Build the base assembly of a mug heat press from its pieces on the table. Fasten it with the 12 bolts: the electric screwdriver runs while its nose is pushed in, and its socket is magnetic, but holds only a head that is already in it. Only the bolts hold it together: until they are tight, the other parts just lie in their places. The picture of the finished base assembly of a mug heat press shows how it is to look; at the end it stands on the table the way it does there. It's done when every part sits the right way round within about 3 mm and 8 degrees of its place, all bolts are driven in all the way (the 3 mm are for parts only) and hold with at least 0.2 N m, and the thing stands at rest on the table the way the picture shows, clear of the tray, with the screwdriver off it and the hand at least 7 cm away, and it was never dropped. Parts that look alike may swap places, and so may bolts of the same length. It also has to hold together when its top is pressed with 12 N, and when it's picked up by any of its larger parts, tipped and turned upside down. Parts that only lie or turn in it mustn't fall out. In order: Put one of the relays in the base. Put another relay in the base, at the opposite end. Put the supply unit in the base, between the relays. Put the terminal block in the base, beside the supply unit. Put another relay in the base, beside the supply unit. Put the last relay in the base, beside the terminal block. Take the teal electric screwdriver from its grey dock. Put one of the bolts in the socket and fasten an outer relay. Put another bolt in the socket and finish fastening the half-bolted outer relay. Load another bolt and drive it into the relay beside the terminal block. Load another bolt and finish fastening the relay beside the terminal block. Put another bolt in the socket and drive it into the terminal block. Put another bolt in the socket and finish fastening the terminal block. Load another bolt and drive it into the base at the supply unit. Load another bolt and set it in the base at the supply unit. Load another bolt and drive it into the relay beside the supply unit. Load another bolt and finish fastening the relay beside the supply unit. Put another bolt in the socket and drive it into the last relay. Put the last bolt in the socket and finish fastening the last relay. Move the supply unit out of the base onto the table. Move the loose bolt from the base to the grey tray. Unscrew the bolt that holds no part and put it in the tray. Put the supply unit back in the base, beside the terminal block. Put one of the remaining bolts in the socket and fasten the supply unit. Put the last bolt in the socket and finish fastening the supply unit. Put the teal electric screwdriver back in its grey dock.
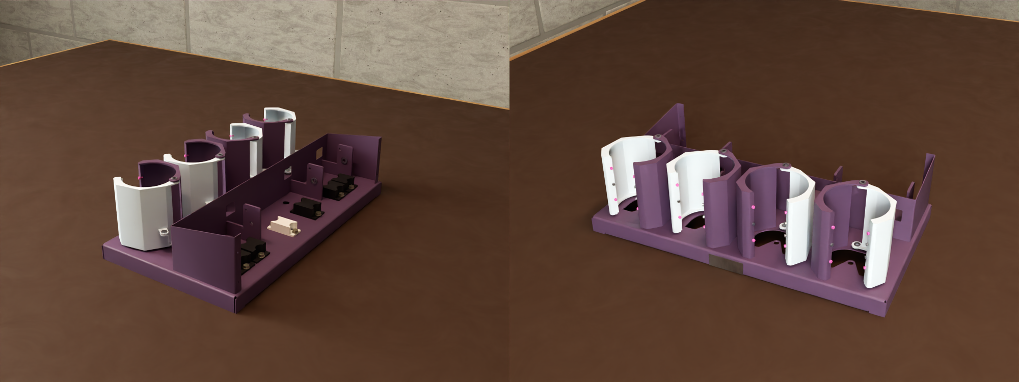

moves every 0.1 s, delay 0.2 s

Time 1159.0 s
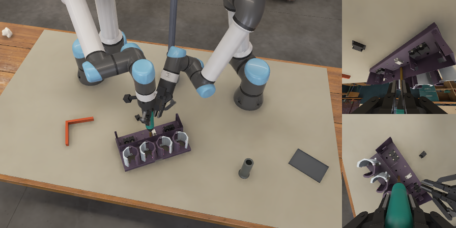C554 R479765434502600501527499596036 L486787456470570436591500458010

hold
hold
hold
hold
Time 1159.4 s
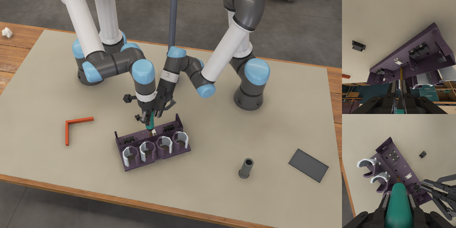C554 R479765434502600501527499596036 L486787456470570436591500458010

hold
hold
hold
hold
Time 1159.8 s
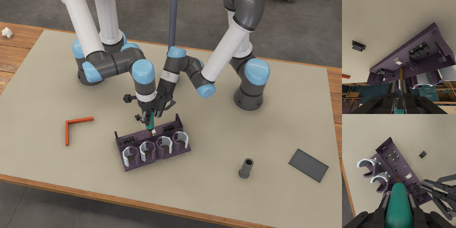C554 R479765434502600501527499596036 L486787456470570436591500458010

hold
hold
hold
hold
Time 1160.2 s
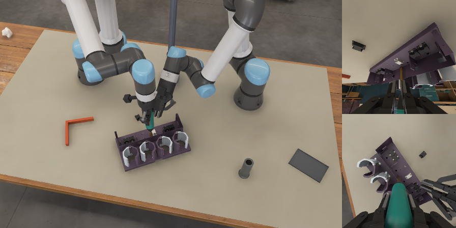C554 R479765434502600501527499596036 L486787456470570436591500458010

hold
hold
hold
hold
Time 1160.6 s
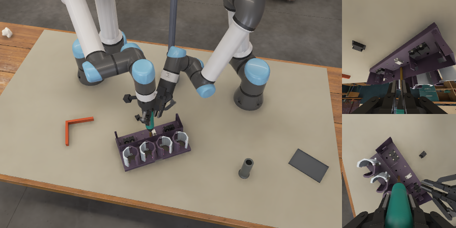C554 R479765434502600501527499596036 L486787456470570436591500458010

hold
hold
hold
hold
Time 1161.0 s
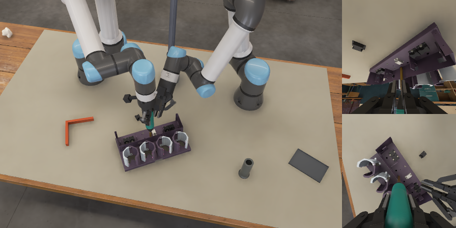C554 R479765434502600501527499596036 L486787456470570436591500458010

hold
hold
hold
hold
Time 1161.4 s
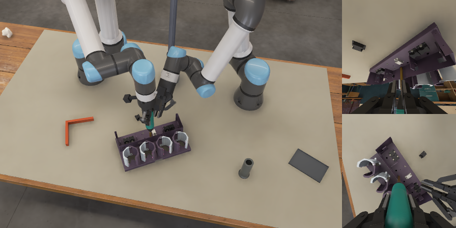C554 R479765434502600501527499596036 L486787456470570436591500458010

hold
hold
hold
hold
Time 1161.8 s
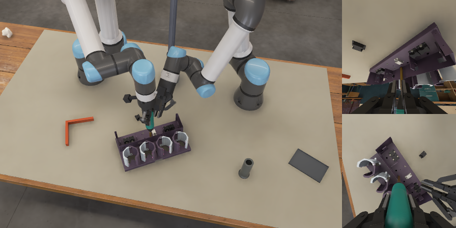C554 R479765434502600501527499596036 L486787456470570436591500458010

hold
R500499501
hold
R500499501
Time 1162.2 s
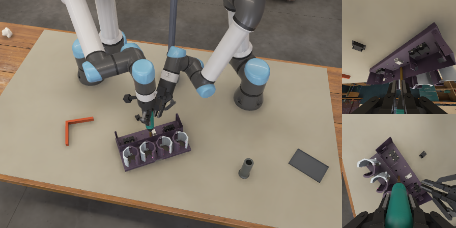C554 R479765434502600500527499596036 L486787456470570436591500458010

R499499501
R499499502
R499499502
hold
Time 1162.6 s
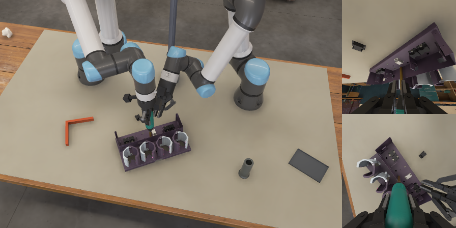C554 R479765434502600500527499596036 L486787456470570436591500458010

R500499501
R500499502
R499499502
R499499501
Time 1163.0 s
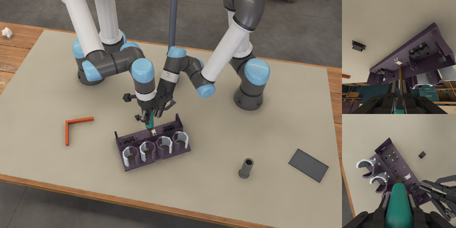C554 R479765435502600500527499596036 L486787456470570436591500458010

R499499501
hold
R500499501
R500499501
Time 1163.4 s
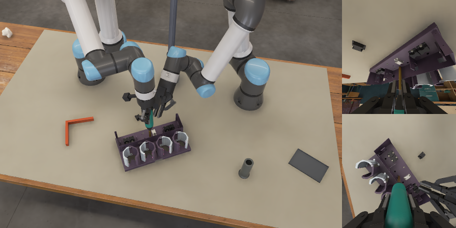C554 R479765436502600500527499596036 L486787456470570436591500458010

hold
R500499501
hold
hold
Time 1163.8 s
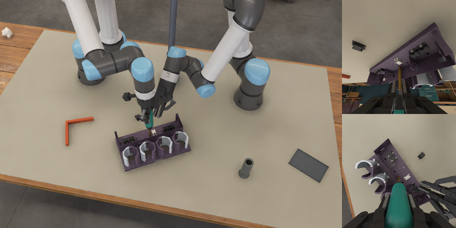C554 R478765436502600500527499596036 L486787456470570436591500458010

hold
hold
hold
hold
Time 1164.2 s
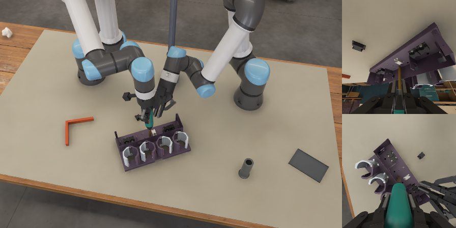C554 R479765436502600500527499596036 L486787456470570436591500458010

hold
hold
hold
hold
